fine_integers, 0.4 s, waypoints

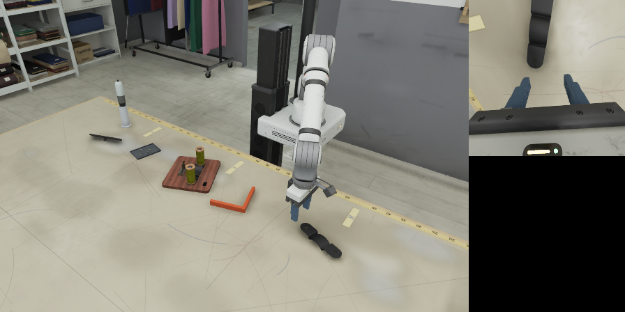R 344 -547 101, -2 9 -100, -4 -100 -9, 56. Base. Camera 692 -1303 844, -53 64 -55, 77 63 0
34376,-54740,10128,-30542,568,317,5562,0,0,0

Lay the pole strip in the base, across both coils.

41367,-53495,6434,-31162,4426,-43,5562,-21,-2,-3
